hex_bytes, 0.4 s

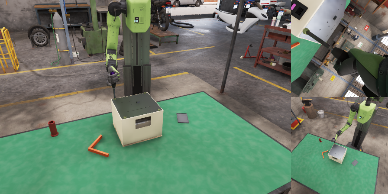R -228 503 1052, -49 6 -87, 87 4 -49, 0, tips 35 64 102, 20 38 67, 5 37 66, -9 34 61. Base. Camera 846, 0 49 87, 100 -1 0

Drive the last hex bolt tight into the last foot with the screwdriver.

81281480D800800800FFF800800800800800800800800800800800800800800800
